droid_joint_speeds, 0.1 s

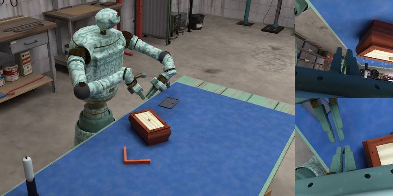R joints 82 45 -79 127 87 -76 43, 455 -63 150, 27 48 -83, 87 -50 0, 6. L joints 79 23 -73 86 136 -89 -39, 468 -20 142, -36 -61 -71, 87 -50 -1, 11. Torso joints 257. Base. Camera 1489 -1600 1087, -49 75 -45, 83 55 2

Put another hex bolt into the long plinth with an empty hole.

[0.62, -0.53, -0.31, -0.95, 1.09, -0.86, -0.11, 1.00, 0.16, 0.28, -0.17, 0.24, -0.19, -0.16, 0.26, 0.88, 0.000, 0.000, 0.000, 0.00]
